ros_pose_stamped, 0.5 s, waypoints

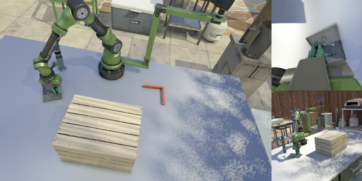R 249 -254 18, -7 11 -99, 16 -98 -12, 11. Camera 820 168 840, -64 1 -77, -13 98 12
pose: {position: {x: 0.2490, y: -0.2540, z: 0.0179}, orientation: {x: -0.995, y: -0.081, z: 0.030, w: 0.056}}
gripper: {position: 0.0110}

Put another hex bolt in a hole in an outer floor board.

pose: {position: {x: 0.2490, y: -0.2540, z: 0.0191}, orientation: {x: -0.995, y: -0.081, z: 0.030, w: 0.055}}
gripper: {position: 0.0000}
